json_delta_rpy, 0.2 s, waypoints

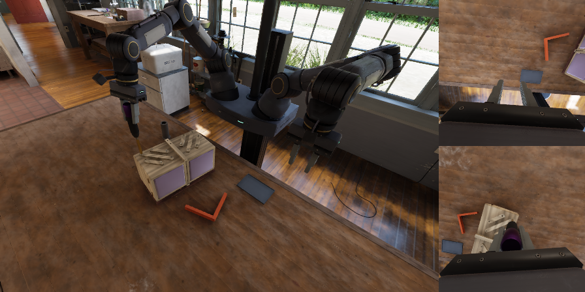R 648 -93 339, 18 5 -98, 25 -97 0, 29. L 453 440 342, 0 0 -100, 0 -100 0, 36. Base. Camera 899 502 725, -59 -47 -65, -65 76 5

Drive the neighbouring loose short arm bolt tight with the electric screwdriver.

{"right": {"position": {"x": 3.8, "y": 18.6, "z": 14.9}, "grip": 0.18}, "left": {"position": {"x": -1.0, "y": 0.0, "z": 0.6}, "rotation": {"roll": 0.1, "pitch": -0.1, "yaw": 0.0}}, "base": {"forward": 0.0, "left": 0.1, "turn_left": 0.0}}
